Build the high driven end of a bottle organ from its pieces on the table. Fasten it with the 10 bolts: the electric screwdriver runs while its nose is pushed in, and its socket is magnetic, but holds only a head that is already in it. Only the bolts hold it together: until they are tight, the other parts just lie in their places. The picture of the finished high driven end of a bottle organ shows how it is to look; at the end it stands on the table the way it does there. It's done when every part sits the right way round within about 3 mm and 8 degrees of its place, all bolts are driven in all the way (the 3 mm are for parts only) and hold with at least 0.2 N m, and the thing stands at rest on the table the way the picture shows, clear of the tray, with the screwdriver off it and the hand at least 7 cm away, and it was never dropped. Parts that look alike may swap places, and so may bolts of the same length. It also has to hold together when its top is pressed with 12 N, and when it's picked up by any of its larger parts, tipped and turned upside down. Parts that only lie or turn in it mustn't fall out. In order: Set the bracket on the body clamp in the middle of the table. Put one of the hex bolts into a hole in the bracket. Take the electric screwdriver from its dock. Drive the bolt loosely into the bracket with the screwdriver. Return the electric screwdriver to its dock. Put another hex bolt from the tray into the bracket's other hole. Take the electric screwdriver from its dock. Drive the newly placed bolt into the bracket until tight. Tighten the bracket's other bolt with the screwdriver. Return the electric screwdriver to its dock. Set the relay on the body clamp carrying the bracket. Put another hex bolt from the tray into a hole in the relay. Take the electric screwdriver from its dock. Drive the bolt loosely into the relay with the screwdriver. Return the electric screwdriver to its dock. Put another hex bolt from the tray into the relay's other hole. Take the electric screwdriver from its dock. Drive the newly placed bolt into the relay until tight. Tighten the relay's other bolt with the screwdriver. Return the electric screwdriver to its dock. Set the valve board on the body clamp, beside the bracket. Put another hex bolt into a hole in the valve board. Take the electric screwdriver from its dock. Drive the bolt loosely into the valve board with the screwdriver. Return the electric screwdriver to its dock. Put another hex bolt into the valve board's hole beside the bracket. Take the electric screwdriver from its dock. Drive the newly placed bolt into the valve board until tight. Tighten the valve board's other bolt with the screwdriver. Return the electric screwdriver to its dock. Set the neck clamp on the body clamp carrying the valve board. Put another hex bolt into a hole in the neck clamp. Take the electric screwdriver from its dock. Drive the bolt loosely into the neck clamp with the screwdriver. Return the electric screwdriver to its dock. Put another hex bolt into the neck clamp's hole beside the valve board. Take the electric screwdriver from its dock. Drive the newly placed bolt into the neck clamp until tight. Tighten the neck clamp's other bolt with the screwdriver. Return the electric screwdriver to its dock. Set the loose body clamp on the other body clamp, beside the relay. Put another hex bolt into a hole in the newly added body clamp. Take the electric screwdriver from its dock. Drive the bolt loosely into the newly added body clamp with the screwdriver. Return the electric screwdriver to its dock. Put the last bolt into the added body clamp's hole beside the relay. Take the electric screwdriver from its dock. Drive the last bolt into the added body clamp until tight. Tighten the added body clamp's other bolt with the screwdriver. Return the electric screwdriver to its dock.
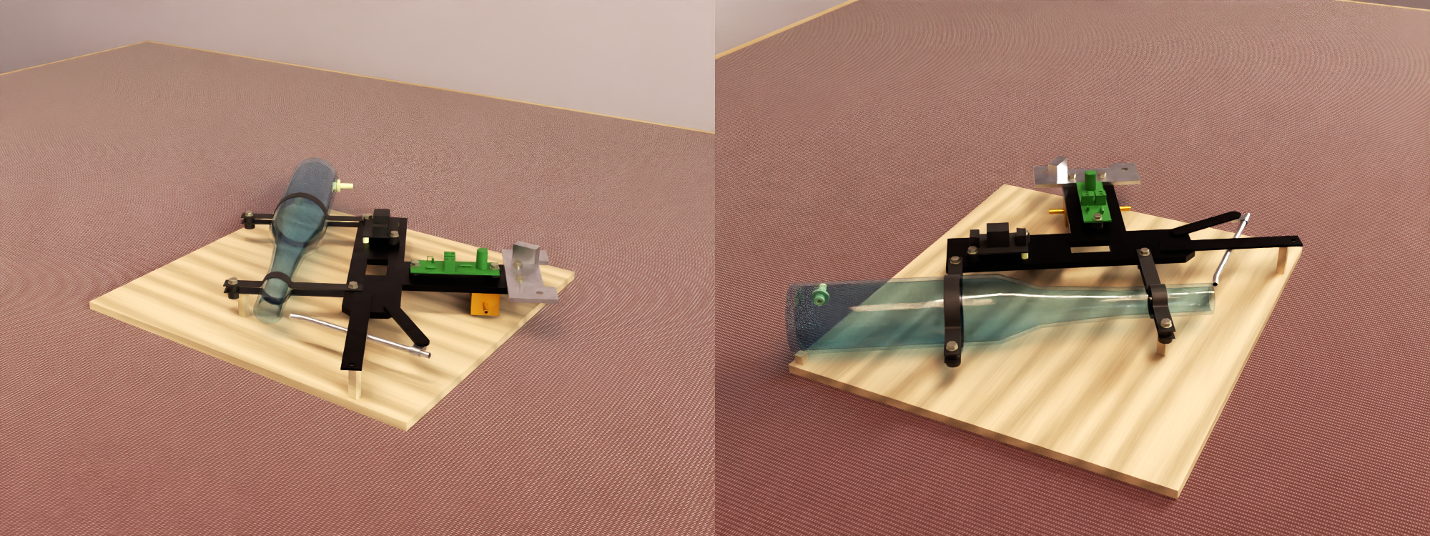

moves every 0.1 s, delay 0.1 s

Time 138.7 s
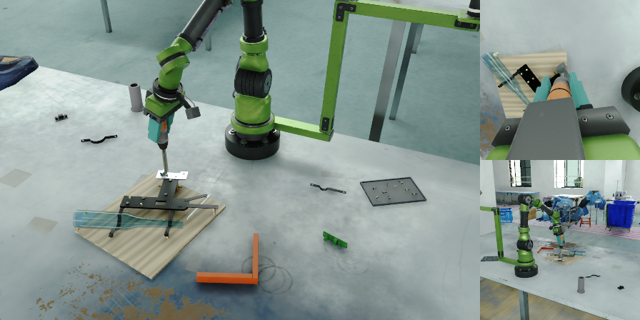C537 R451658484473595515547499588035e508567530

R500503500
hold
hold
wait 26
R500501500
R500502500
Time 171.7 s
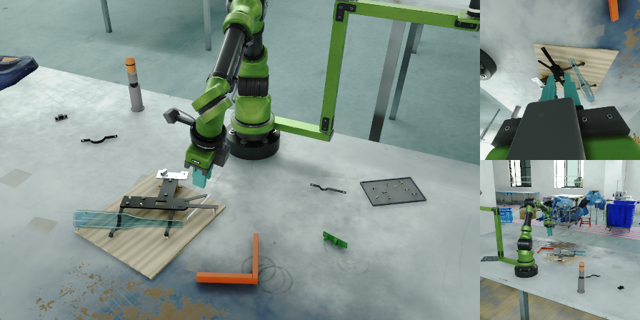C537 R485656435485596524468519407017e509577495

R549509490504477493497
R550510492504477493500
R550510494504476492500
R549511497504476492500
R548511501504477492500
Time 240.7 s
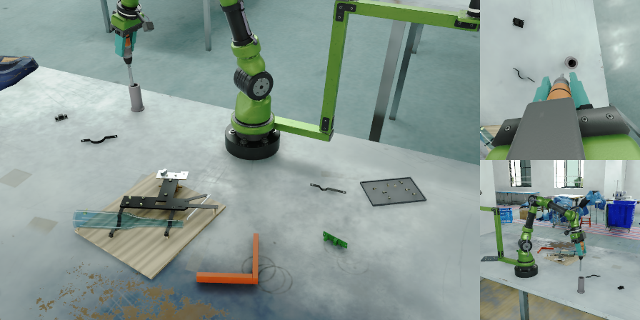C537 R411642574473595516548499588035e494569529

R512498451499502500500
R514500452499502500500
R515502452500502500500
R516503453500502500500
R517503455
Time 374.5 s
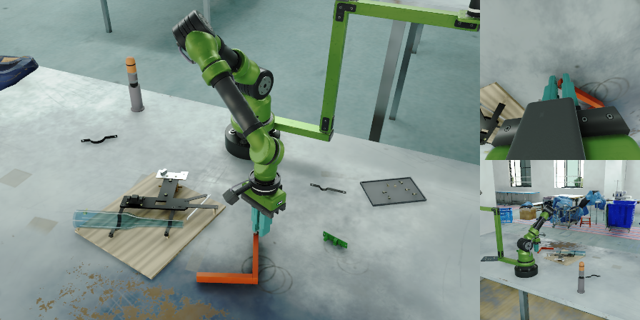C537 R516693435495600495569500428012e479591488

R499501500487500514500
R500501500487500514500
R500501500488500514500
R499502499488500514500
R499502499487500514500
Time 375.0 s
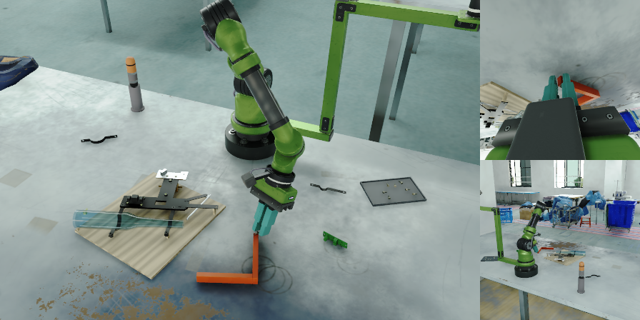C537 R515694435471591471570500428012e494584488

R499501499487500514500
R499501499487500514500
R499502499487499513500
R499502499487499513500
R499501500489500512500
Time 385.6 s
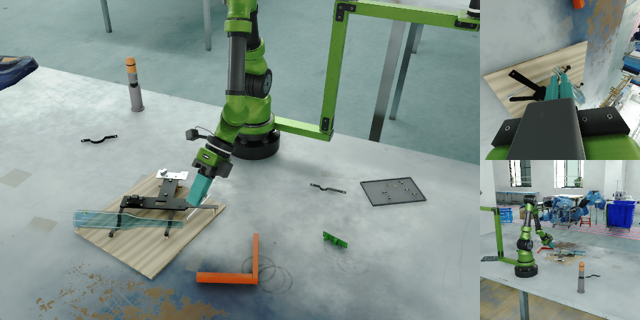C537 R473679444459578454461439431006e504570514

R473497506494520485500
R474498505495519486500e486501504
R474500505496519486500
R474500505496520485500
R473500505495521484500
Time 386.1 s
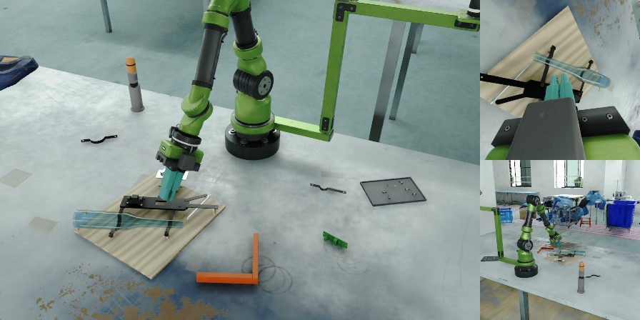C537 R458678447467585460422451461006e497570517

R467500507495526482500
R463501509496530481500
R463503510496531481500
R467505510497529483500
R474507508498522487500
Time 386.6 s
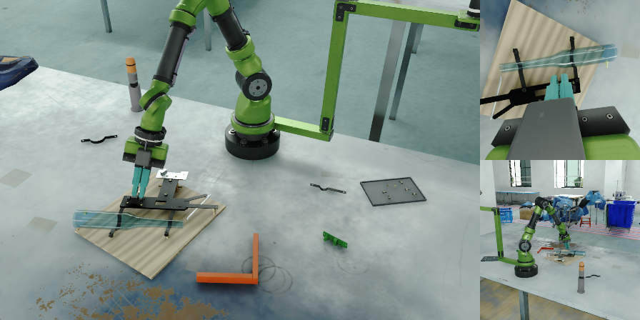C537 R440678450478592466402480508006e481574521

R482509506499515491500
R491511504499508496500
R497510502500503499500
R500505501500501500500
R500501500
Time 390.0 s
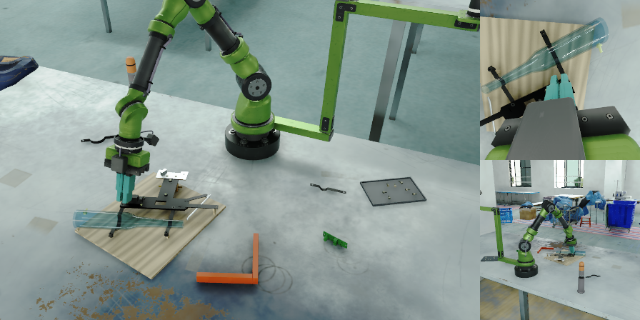C537 R432686453484594470406495533006e472579519

hold
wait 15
R500501500
R500502500
R500502500
R500502500
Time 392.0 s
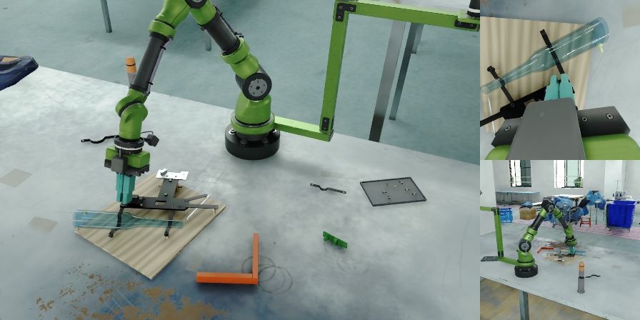C537 R432686453484594470406495533006e472579518

R500502500
R500502500
R500502500
R500502500
R500502500
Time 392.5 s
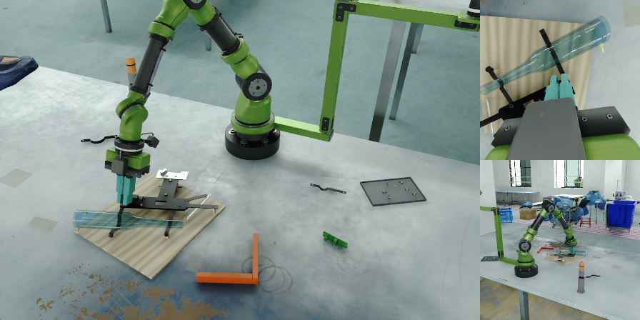C537 R432687453484594470406495533006e472580518

R500502500
R500503500
hold
R500503500
hold
R500502500
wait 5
Re505499493
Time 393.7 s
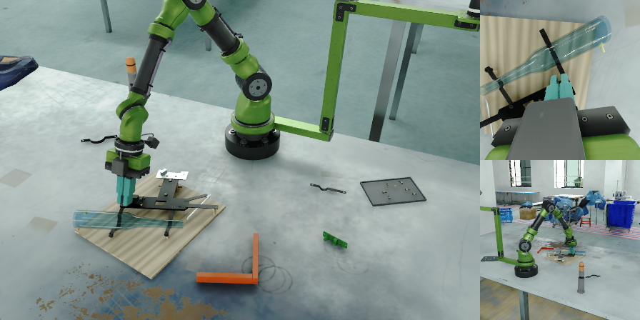C537 R432687453484594470406495533006e472580518

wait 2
R499502500
hold
R499502499
hold
R500502499
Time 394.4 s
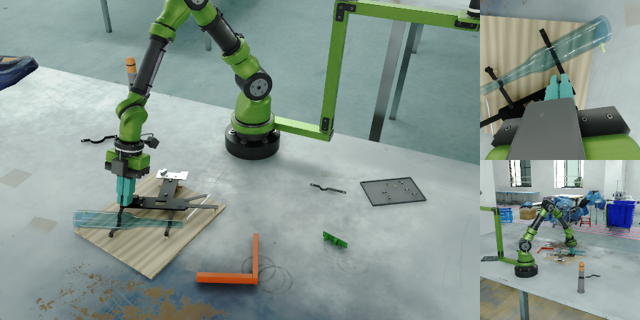C537 R432687453485594470406495533006e473579516

hold
R501502500
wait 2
R500502501
hold
R499502501
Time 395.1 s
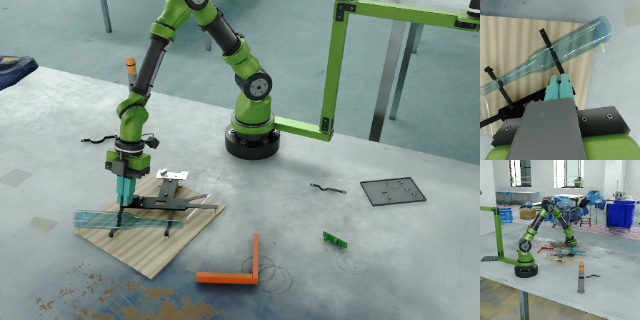C537 R432687453484594469406495533006e473579516

hold
hold
R499502500
hold
R500502500
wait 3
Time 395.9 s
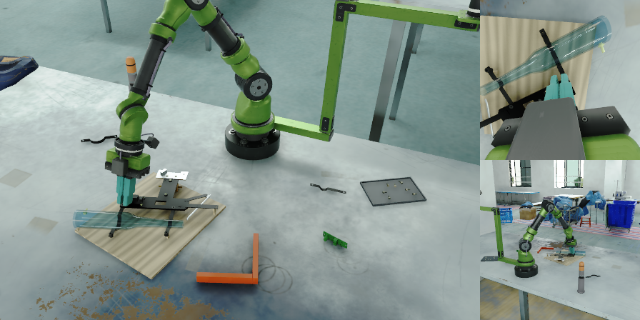C537 R432687453484594470406495533006e473579516

Re503500494
hold
R500502500500500500514
R500501500500500500503
hold
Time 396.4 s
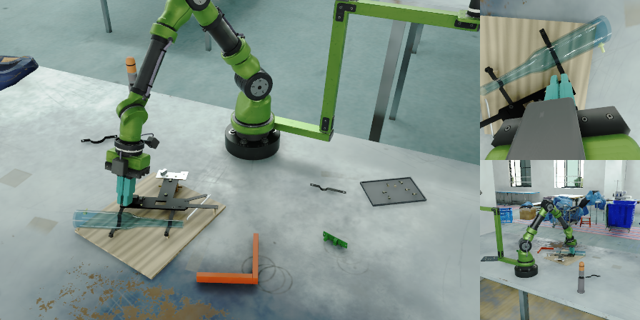C537 R432687453484594470406495533006e474579515

R500500500
hold
hold
R500499500500500500503
hold
hold
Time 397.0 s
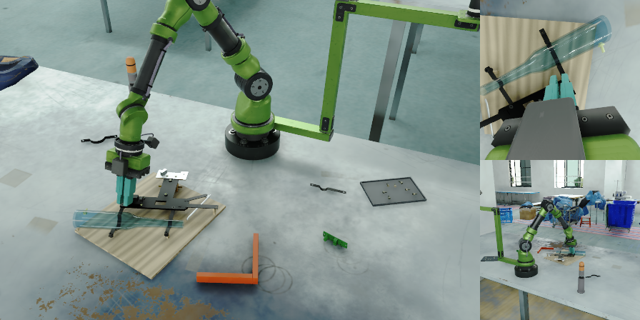C537 R432687453484594470406495533008e474579515

hold
hold
hold
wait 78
R500495500
R500487501500500500503
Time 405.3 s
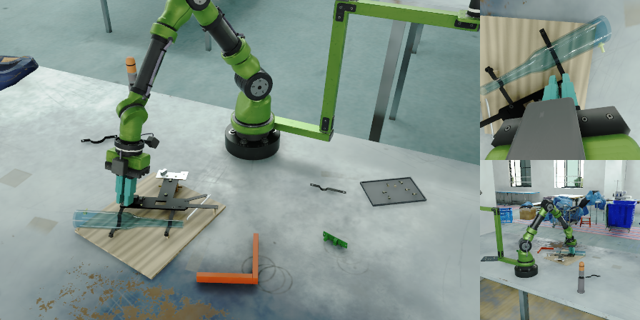C537 R432687453484594470406495533011e474579515

R499479507500502499500
R497475516501506498507
R497471527501510498500
R498468536501513497504
R498468542501514497500
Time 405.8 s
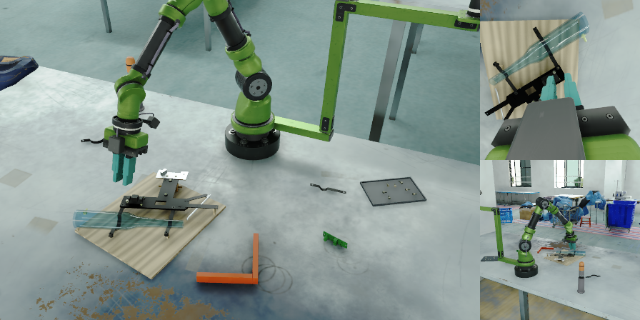C537 R431674461483595472410497543023e482574521

R496470545502515497505
R495473546502516497500
R494475546502517497505
R494476546502518497500
R496477547501518497505
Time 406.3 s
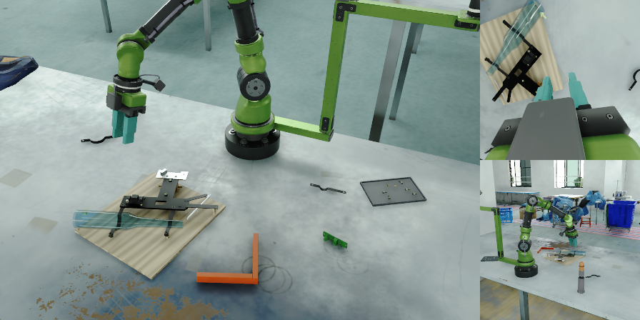C537 R428659485481596480426500567032e498568529

R496479547501519497500
R494482547502519498505
R493484548502519499500
R493484549501519499506
R494485550501519499500
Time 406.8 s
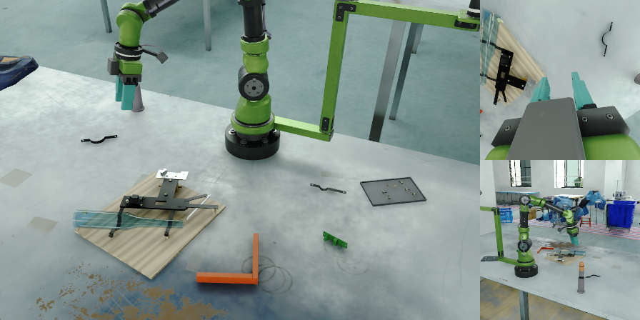C537 R424649510479597489454500589048e508567532

R496488552501519499505e505500508
R497490553501519500500
R496491555501520500505
R494492556501521501500
R493494555501520501500
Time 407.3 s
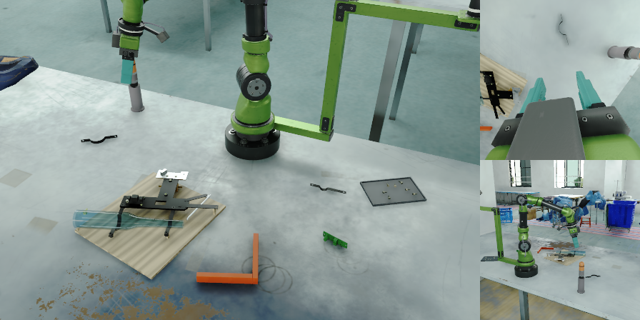C537 R421642538477597497488500599058e510567535

R494498555501520501500
R496502555501520502500
R496505553501520503500
R495509551501519503505e479502499
R494513547501518503500
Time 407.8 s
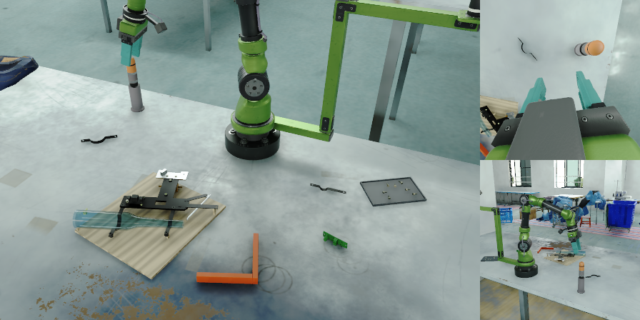C537 R418643567475596507525499597058e504567536

R492517544501518503500
R492522537500514503500e465508494
R491527524500508502492
R491528513e470510493
R493528508501501500490
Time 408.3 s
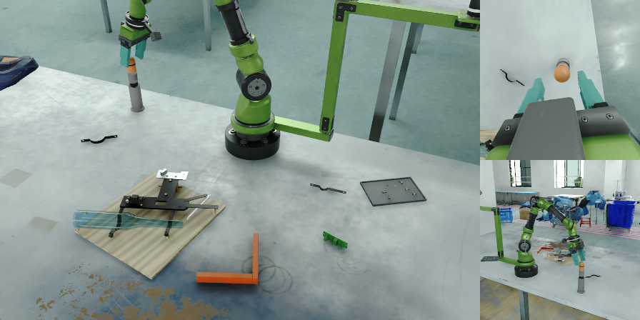C537 R413654585473595513547501588063e488571533

R493526503e476510494
R493525504500500500495
R493522503e479511496
R495518502
R497511500
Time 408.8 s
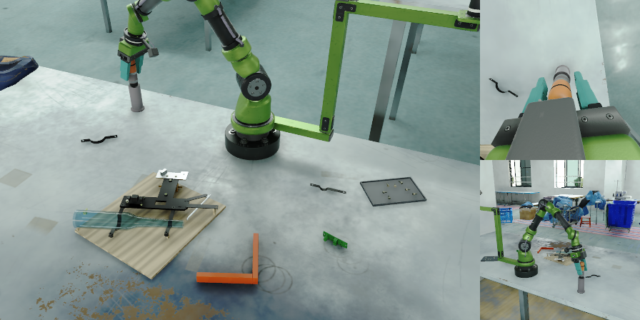C537 R410668588474595514547500588052e474576531

hold
hold
R500500500
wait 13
R501499501500501501500
R501499501500501501460
R501499501500500500460
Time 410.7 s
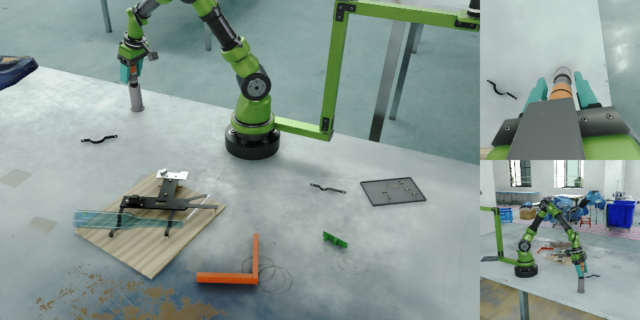C537 R409669588473595514547500588052e473577531

R501500500500500500460
R500500500500500500460
R500500500500500500490
R500500500500500500490
R500500500500500500490
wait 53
R500493500
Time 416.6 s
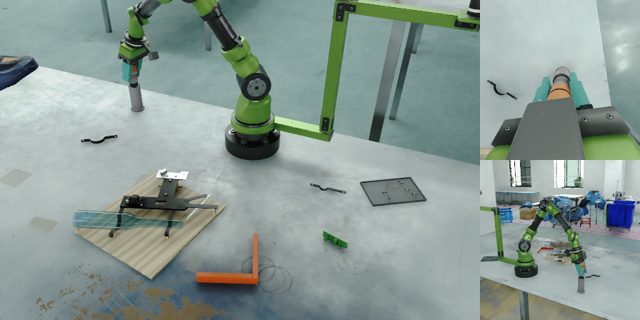C537 R410669588473595514548500588035e473577531

R500483499
R500472500
R501465501
R501462501
R500460500
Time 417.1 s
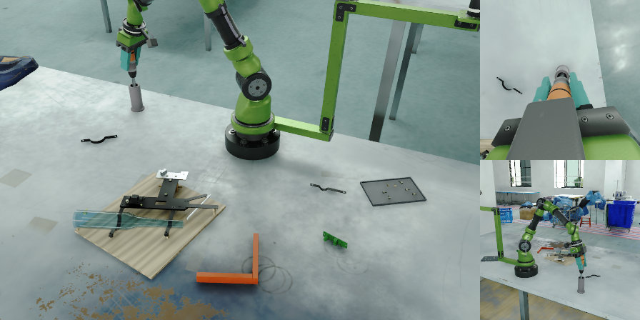C537 R410657588473595514548500588035e478575530

R500463496
R501470489
R502479476
R504489461
R506496452500499500500
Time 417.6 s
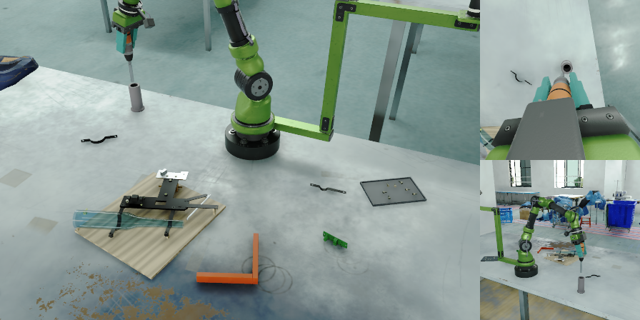C537 R411641581473595515548500588035e488571529

R506498449
R507499448
R508499449499499500500
R508500450
R508502450
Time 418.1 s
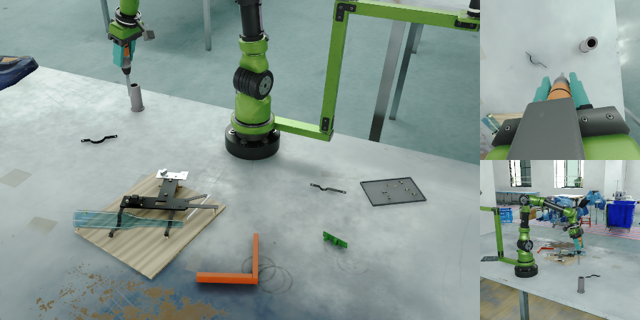C537 R415640554472595514546500589035e505567535

R508503450500499499500
R508503449
R509503449
R509503450
R508503450499499500500
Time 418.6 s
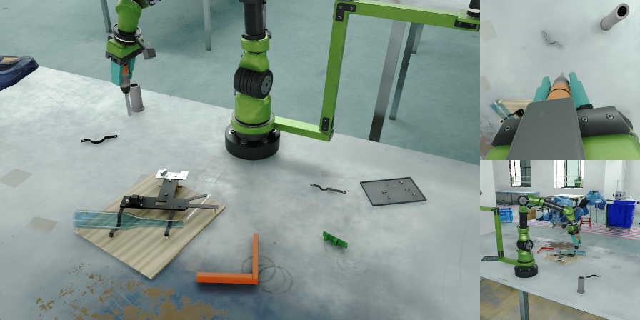C537 R420642530472595514545500589035e509567538

R508503449
R507504449500499500500
R505504450
R505505450500499500500
R506506448
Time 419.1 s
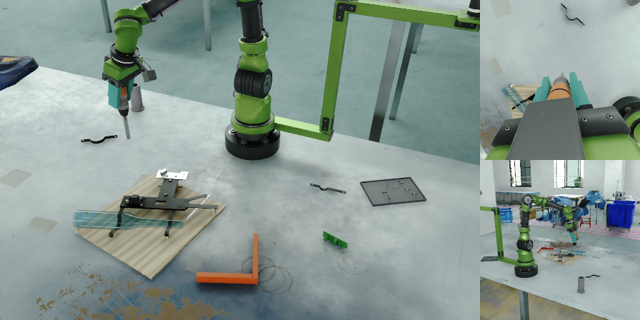C537 R424645500472595514544499590035e506567530

R507507447
R507506448499499500500
R507507450
R506508452500499500500
R505509457500499501500
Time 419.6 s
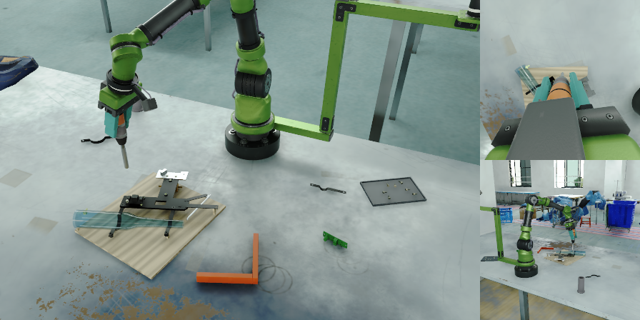C537 R428649473472595514543500590035e501570515

R504508465
R502506474499499500500
R502504481
R502503489
R501501495
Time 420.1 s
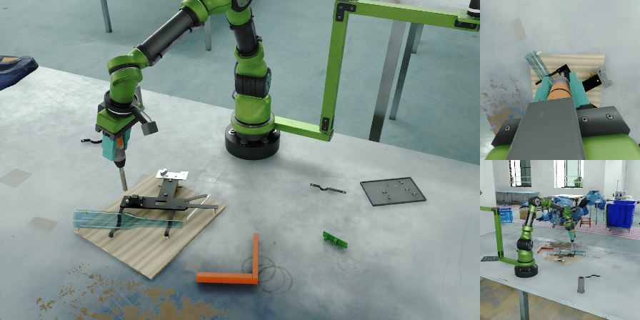C537 R431652457472595513542500591035e499574503

hold
hold
hold
hold
hold
hold
hold
hold
R500499500
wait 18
R500500500
R500505500
R500511499
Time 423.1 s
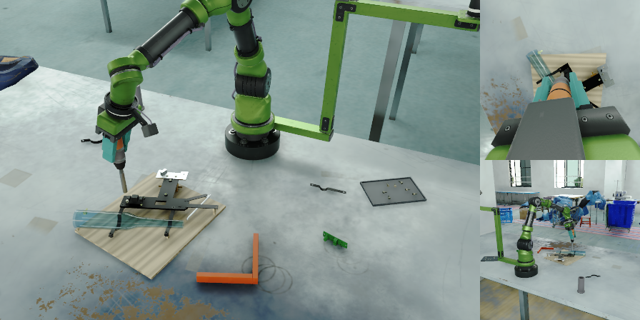C537 R431653457472595513542500591035e499574502

R500512499
R500510500
R500507500
R500504500
R500502500
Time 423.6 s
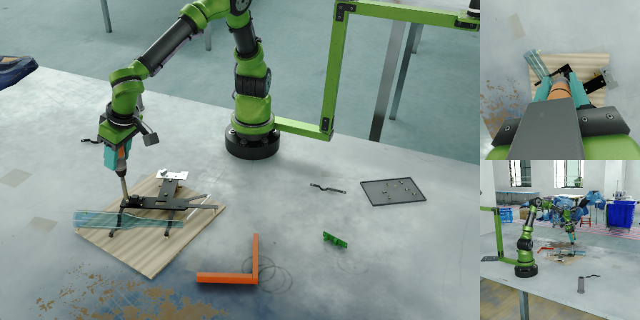C537 R430659456472595513542500591035e498575501

hold
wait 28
R501498499
hold
R500499500
hold
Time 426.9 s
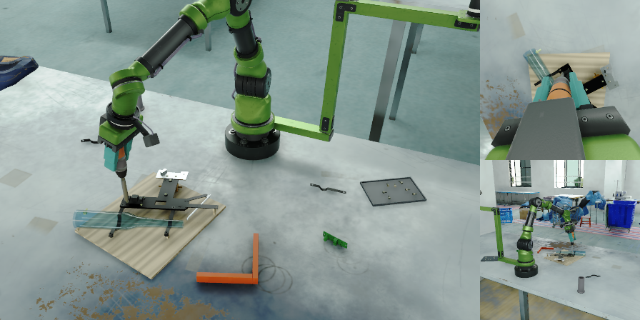C537 R431659456472595513542500591035e498575500

hold
R500500500
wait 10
R500500500
R500502500
R500503500
hold
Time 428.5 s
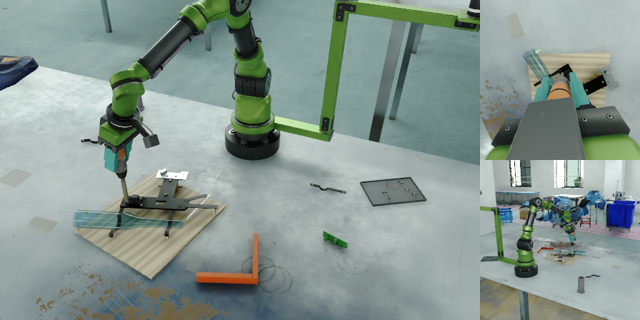C537 R431660456472595513542500591035e498576500

R500500500
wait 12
R500501500
R500503500
R500504500
R500506500
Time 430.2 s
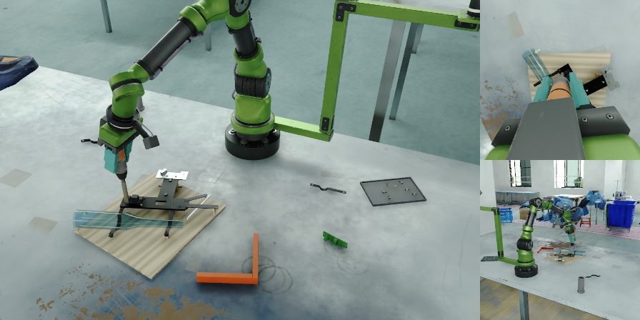C537 R430660456472595513542500591035e498576500

hold
hold
R500504500
hold
hold
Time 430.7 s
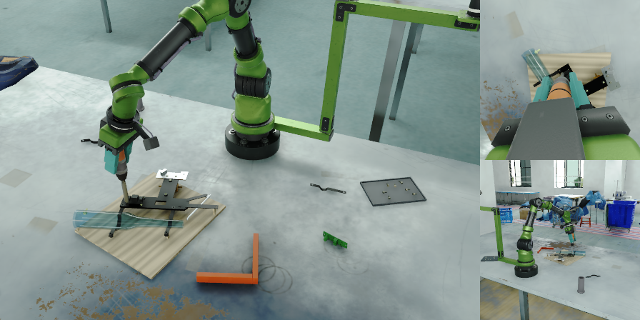C537 R430661456472595513542500591035e498576500

hold
R500504500
hold
R500505500
hold
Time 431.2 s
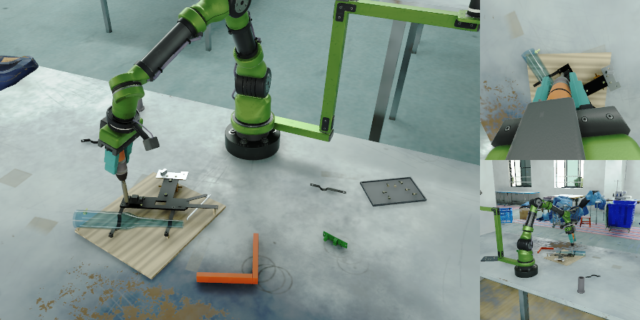C537 R430661456472595513542500591035e498576499

hold
hold
hold
hold
hold
